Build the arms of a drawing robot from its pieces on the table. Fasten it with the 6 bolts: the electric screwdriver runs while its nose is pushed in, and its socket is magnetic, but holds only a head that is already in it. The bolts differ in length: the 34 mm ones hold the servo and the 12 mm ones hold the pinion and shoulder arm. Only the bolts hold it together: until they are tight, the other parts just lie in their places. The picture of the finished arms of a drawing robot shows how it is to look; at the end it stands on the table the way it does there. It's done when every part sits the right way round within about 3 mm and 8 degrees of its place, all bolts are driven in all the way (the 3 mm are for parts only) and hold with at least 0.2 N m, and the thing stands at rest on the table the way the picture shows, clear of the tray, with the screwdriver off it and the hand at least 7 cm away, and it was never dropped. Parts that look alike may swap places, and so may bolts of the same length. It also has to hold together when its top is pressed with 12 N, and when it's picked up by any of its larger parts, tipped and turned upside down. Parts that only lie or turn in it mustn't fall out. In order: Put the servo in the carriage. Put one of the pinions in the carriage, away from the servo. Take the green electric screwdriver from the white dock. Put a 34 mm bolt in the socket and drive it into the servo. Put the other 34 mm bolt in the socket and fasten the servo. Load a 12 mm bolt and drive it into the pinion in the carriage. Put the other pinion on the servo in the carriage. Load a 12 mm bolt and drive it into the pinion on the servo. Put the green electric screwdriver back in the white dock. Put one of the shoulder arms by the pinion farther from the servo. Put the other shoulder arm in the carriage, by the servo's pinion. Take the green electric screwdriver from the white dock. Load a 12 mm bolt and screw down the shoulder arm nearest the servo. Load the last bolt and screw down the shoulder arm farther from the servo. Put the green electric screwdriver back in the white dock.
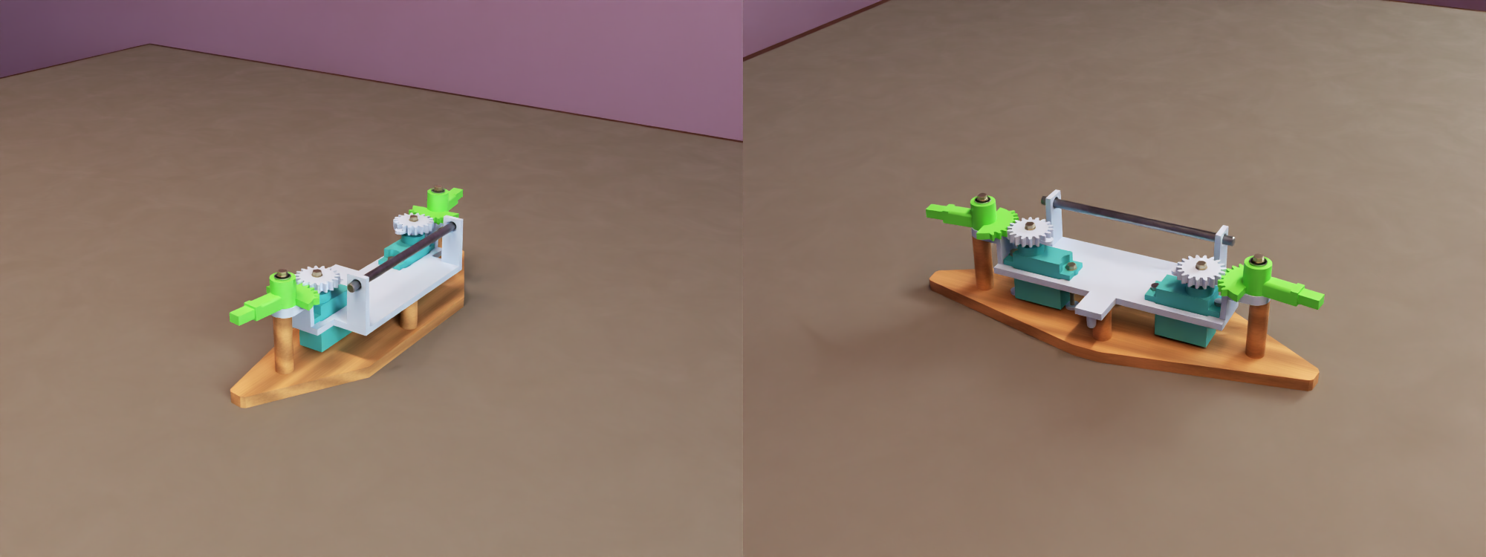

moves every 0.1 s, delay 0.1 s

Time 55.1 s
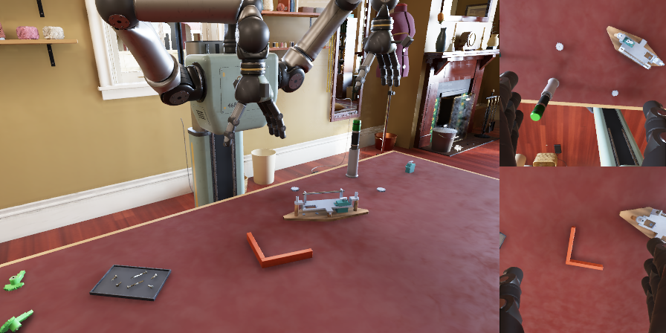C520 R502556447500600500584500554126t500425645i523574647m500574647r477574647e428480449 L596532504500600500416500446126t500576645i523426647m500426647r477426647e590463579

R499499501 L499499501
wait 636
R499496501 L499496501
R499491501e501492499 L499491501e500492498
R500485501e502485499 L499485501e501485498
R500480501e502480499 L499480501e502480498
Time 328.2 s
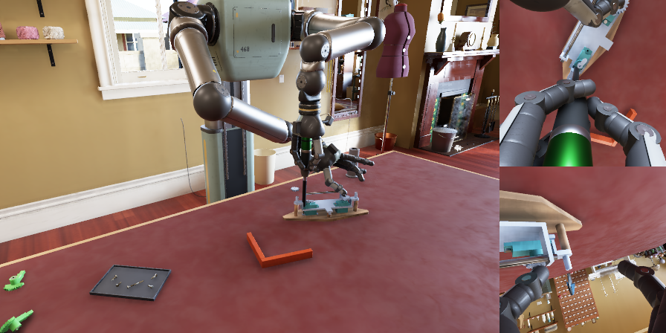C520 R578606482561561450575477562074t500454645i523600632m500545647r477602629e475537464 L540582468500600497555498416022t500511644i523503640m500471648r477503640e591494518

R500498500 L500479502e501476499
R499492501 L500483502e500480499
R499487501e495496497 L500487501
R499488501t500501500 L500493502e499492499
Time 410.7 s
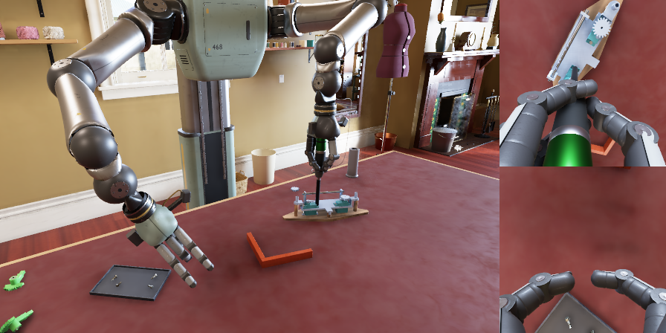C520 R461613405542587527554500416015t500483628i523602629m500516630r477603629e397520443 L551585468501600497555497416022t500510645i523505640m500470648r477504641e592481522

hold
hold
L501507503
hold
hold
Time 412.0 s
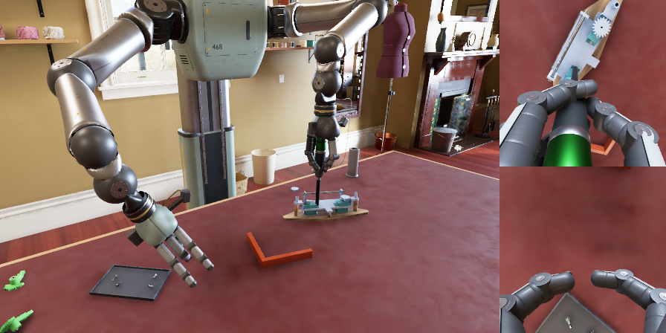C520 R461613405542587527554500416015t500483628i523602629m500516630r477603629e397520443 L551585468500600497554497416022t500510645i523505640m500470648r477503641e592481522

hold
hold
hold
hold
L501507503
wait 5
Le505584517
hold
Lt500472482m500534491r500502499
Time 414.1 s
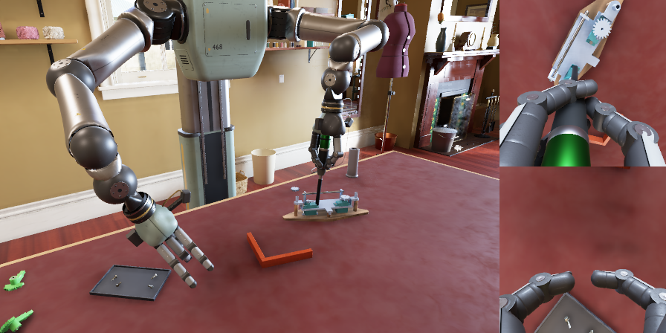C520 R461613405542587528554500416015t500483628i523602629m500516630r477603629e396520444 L555584471488598488554496416022t500509644i523505640m500469649r477503641e603498540

L518506515490500514500
L516506513491500512500
L513505511493500509500
L509502508495500506500
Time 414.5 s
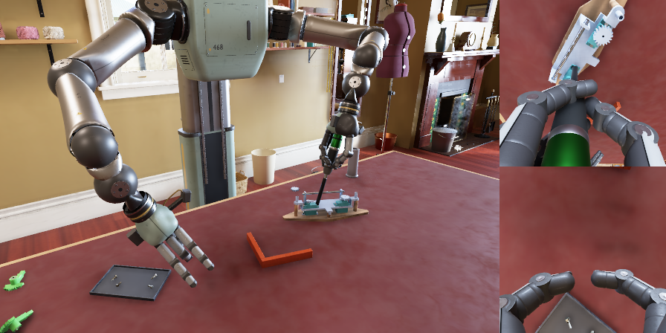C520 R461613405542587527554500416015t500483628i523602629m500516630r477603629e396520444 L562586476470592475555496417022t500509644i523505640m500469649r477503641e610502560

L506497505
L505489504
L505482505500500500500r500501499
L506479507
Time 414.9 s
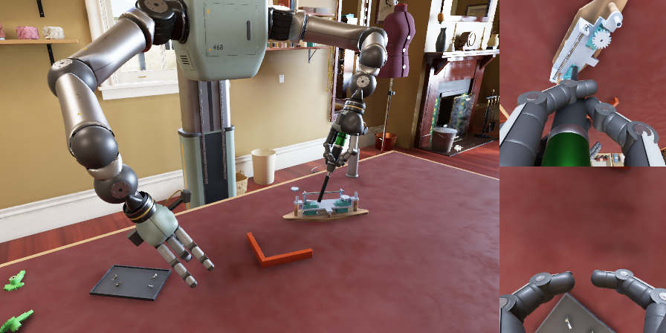C520 R461613405542587528554500416015t500483628i523602629m500516630r477603629e396520444 L564582478468591474555495417022t500509644i523505640m500469649r477503641e611501565

L506479508
L504487505
L501495502
hold
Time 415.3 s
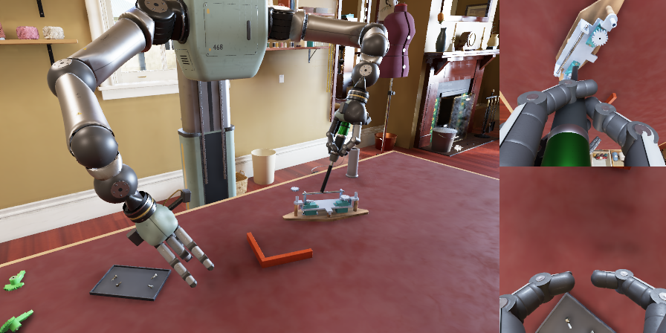C520 R461613405542587527554500416015t500483628i523602629m500516630r477603629e396520444 L566577479468591474555495417022t500509644i523505640m500469649r477503641e612498567

hold
hold
hold
Lr500500501
hold
hold
Lr500501499
Lt500473483
hold
hold
hold
hold
hold
Lm500537488
hold
hold
hold
hold
hold
hold
Lr500500501
hold
hold
Lr500501499
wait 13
Lt500474484
hold
Lr500499500
hold
hold
hold
Lr500501500
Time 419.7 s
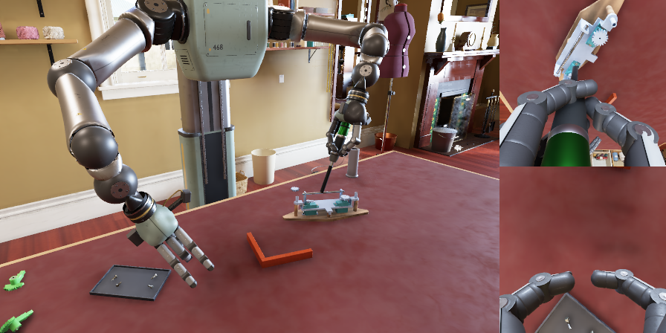C520 R461613405542587528554500416015t500483628i523602629m500516630r477603629e396520444 L566578479468591474555495417022t500510644i523505640m500469649r477502642e612498567

hold
hold
hold
hold
Lm500537487
hold
hold
hold
hold
hold
hold
hold
hold
hold
hold
hold
hold
hold
hold
Lr500499500
hold
hold
hold
hold
hold
hold
hold
hold
hold
hold
hold
Lt500475485
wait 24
Lm500538486
Lr500500501
hold
hold
hold
Lr500500499
hold
hold
hold
Lr500500501
hold
hold
hold
Lr500500499
hold
hold
hold
Lr500500501
Lt500475486
hold
hold
Lt500475485r500500499
hold
hold
hold
Lr500500501
hold
hold
hold
Lr500500499
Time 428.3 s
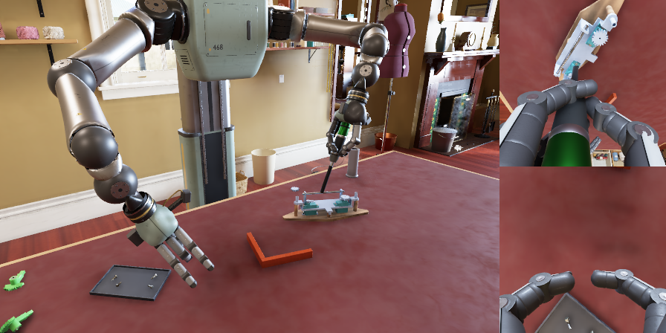C520 R461613405542587528554500416015t500483628i523602629m500516630r477603629e396520444 L566578479468591474555495417022t500510645i523505640m500470649r477502642e612498567

hold
hold
hold
Lr500500501
hold
hold
hold
Lr500500499
hold
hold
hold
Lr500500501
hold
hold
hold
Lr500500499
hold
Lt500475486
hold
hold
Lr500500501
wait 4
Lr500500499
R497499501498499501500
R494499500496498503500
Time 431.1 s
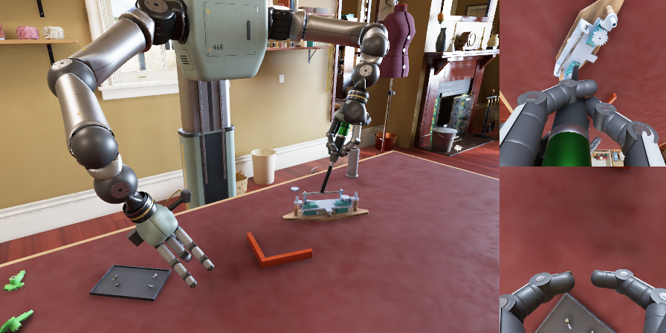C520 R461613405542587527555500416015t500483628i523602629m500516630r477603629e396520444 L566578479468591474555495417022t500510645i523505640m500470649r477502642e612498567

R489500499493496505500
R483500497490494508500m500499500
R476501495486491511500 Lr500500501
R474503494484490513500
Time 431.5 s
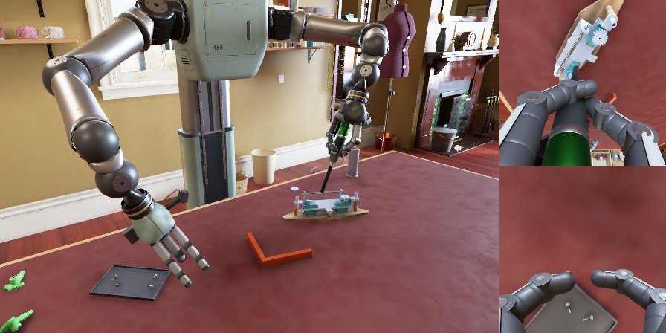C520 R455613404531593519561496421015t500483628i523602629m500515630r477603629e391517445 L566578479468591474555496417022t500510645i523505640m500470649r477502641e612498567

R475505495486491512500
R479507497488492511500
R486509498492494508500
R491509499495496505500 Lr500501499
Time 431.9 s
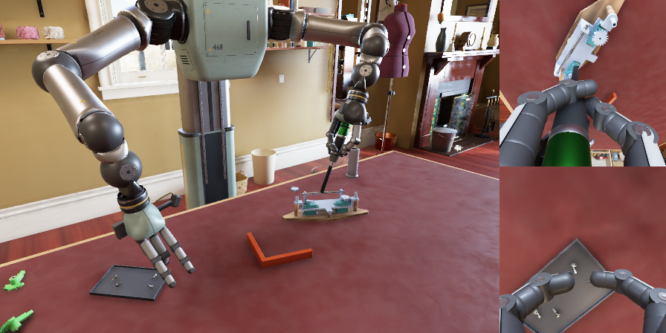C520 R444617401513599503572493431014t500483628i523602629m500515630r477603629e387516446 L566578479468591474555495417022t500510645i523505640m500470649r477502642e612498567

R496507500
R498505501
R499503501 Lr500499500
hold
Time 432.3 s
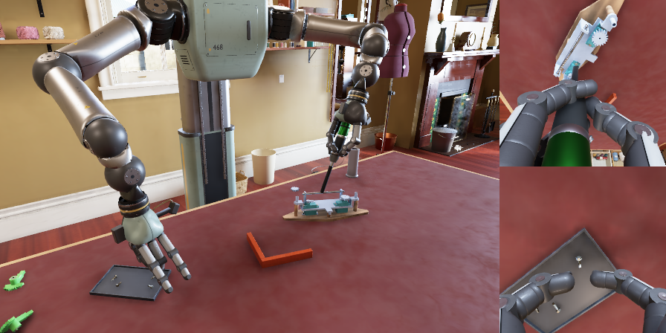C520 R443620401510600501574493433014t500483628i523602629m500515630r477603629e387517446 L566578479468591474555495417022t500510645i523505640m500470649r477502642e612498567

hold
hold
hold
hold
hold
hold
hold
hold
hold
hold
Lt500476486
hold
hold
hold
hold
hold
hold
hold
hold
hold
hold
hold
hold
hold
Lm500538485
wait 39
R500501502t500501500
R500504502500499500500
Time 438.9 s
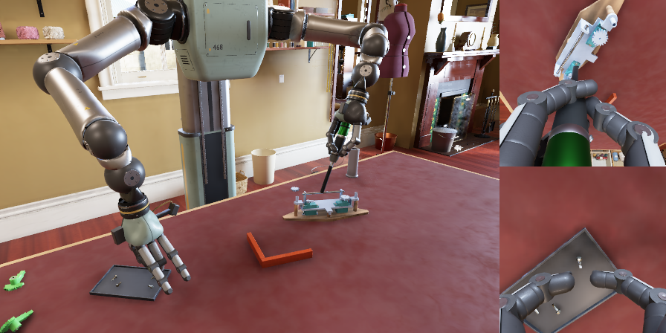C520 R443621401510599501574493433014t500483628i523602629m500515630r477603629e387517446 L566578479468591474555495417022t500510645i523505640m500470649r477502642e612498567

R499508502500497500500m500498500
R499512502499497500500t500503499i500497503m500494498r500498502
R499512502499498500500t500506497i500495504m500490495r500495505
R500509502t500500501i500501499m500501501r500500499
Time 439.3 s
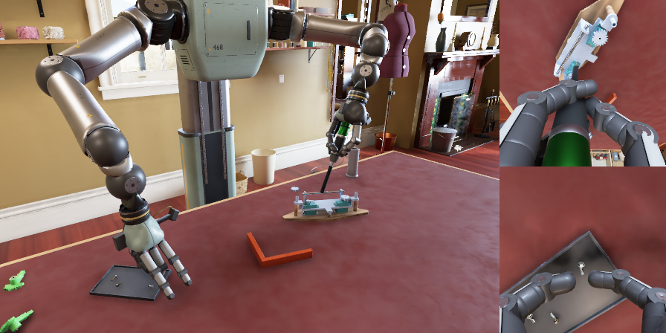C520 R442625401510600501576493435006t500486628i523600631m500509628r477601631e389519447 L566578479468591474555495417022t500510645i523505640m500470649r477502642e612498567

R500506501500499500500t500499501r500502498
R500504501
Lt500476487
Rt500498502m500501500
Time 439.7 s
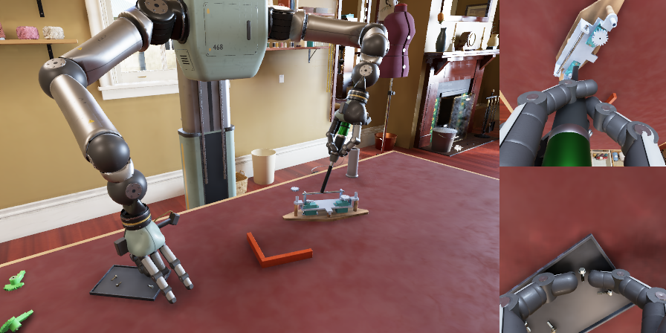C520 R442627401510600501577493436009t500486627i523603629m500513630r477603629e390520447 L566578479468591474555495417022t500510645i523505640m500470649r477502642e612498567

hold
Rm500501500
R499501501
Rt500497503
hold
hold
Rt500497503 Lr500499501
hold
Rt500497503
Lr500501500
Rt500497503
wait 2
Rt500496503
R499503502t500496504
R499505502
R499507502t500499501
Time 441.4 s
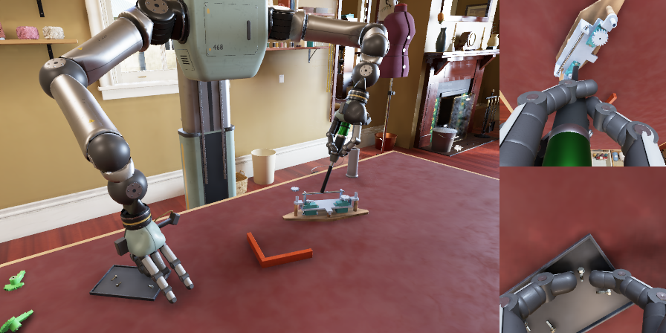C520 R443627401510600501577493436011t500485628i523603629m500514630r477603629e390520447 L566578479468591474555495417022t500510645i523505640m500470649r477502642e612498567

Rt500501500i500499502m500496498r500498502
Rt500504499i500496504m500492496r500494505
Rt500506498i500494505m500489494r500494505
Ri500492507r500494505
